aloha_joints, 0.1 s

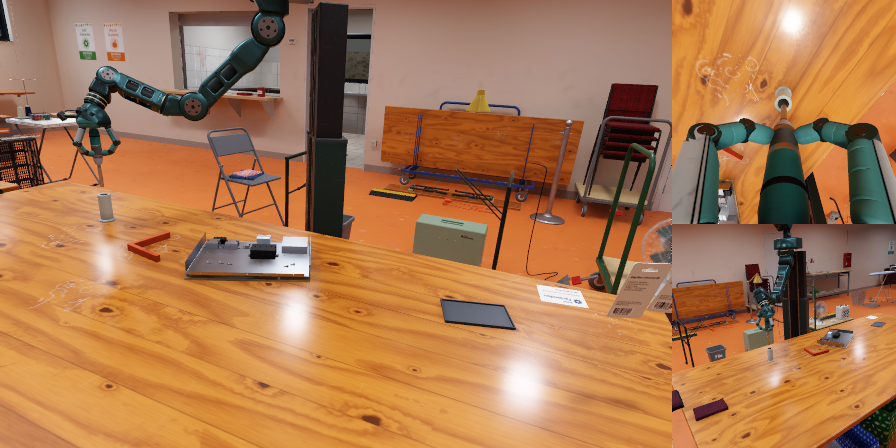R joints 1 39 75 32 -88 130, 620 45 216, 1 0 -100, -58 -82 -1, 24, tips 0 -21 136, 18 11 136, -16 9 135. Torso joints 747. Base. Camera 136 1485 494, -19 -92 -34, -98 19 5
[0.025, 0.673, 1.301, 0.563, -1.529, 2.263, 0.16, 0.000, -0.021, 0.136, 0.018, 0.011, 0.136, -0.016, 0.009, 0.135, 0.747, 0.000, 0.000, 0.000]

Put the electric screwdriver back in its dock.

[0.026, 0.658, 1.255, 0.566, -1.477, 2.228, 0.06, 0.000, -0.005, 0.125, 0.002, -0.006, 0.120, -0.004, -0.006, 0.124, 0.747, 0.000, 0.000, 0.000]
